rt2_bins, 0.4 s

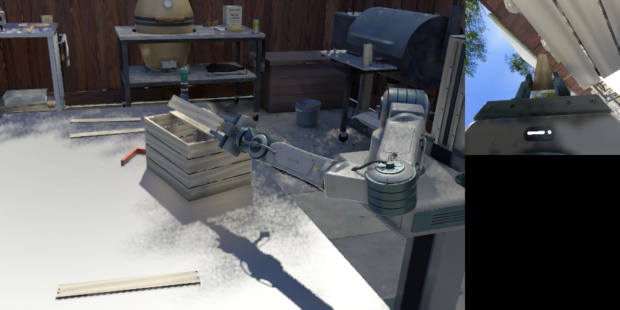R 507 -234 232, 30 -95 0, 57 18 -80, 42. Base. Camera 849 1012 662, -27 -89 -37, -96 29 2

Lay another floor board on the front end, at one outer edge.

0 142 125 128 100 213 121 181 128 128 128
